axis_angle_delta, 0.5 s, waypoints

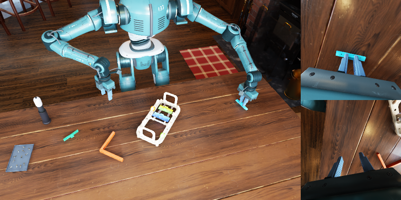R 343 -300 147, 0 0 -100, 87 50 0, 49. L 492 495 27, 0 0 -100, -98 -22 0, 17. Base. Camera 1286 -341 1074, -66 20 -72, 27 96 2

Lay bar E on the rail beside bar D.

right position: 5.3 -9.6 -3.1; rotation: 0.00 -0.01 -1.00 37.5; gripper: 11.0
left position: -0.5 -6.3 4.5; rotation: 0.03 -0.04 1.00 4.5; gripper: 0.0
base: 0.0 0.0 0.0
